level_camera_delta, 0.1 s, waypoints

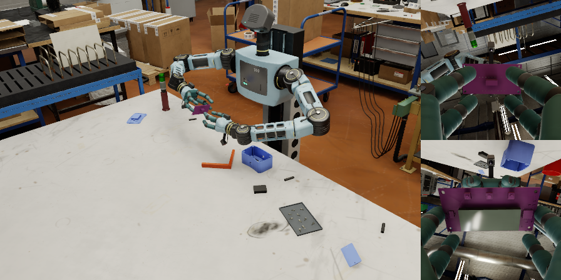R -82 718 1536, 59 26 -77, 73 25 64, 92, tips 19 -55 131, 19 53 131, -19 45 133, -19 -46 133. L -50 757 1485, -65 -2 76, -73 -25 -64, 30, tips 19 23 131, 19 -23 131, -19 -23 131, -19 23 131. Base. Camera 929, -3 51 86, 100 6 0

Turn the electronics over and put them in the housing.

R500500500500500500486t500504501i500493502m500500500r500500500 L491500508500500500501t500500500i500500500m500500500r500500500 B500500500
